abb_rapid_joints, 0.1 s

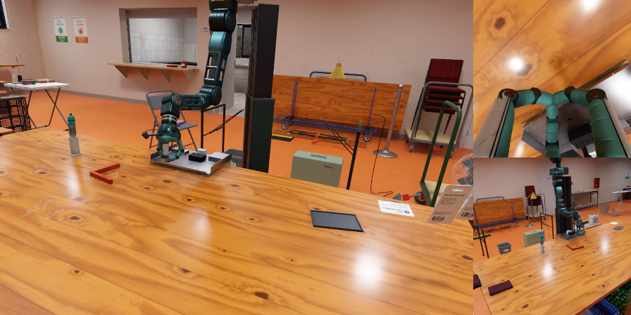R joints -51 9 88 21 -62 146, 309 343 60, 0 0 -100, -15 -99 0, 0, tips 0 -7 136, 8 4 136, -7 4 136. Torso joints 753. Base. Camera 194 1501 494, -13 -93 -34, -99 12 5
MoveAbsJ [-51.4,8.5,88.1,21.4,-62.2,145.7], vmax, fine, tool0;
g_MoveTo 0.0;
Set_thumb [0.0,-7.2,136.1];
Set_index [7.6,4.4,136.2];
Set_middle [-7.4,4.3,136.1];
Set_torso [753.0];
Set_base [0.0,0.0,0.0];

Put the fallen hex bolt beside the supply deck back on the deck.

MoveAbsJ [-51.4,8.5,89.5,21.1,-63.6,146.3], vmax, fine, tool0;
Set_thumb [0.0,-4.9,134.1];
Set_index [2.6,1.4,133.0];
Set_middle [-2.6,1.4,132.9];
Set_base [0.2,0.0,0.0];
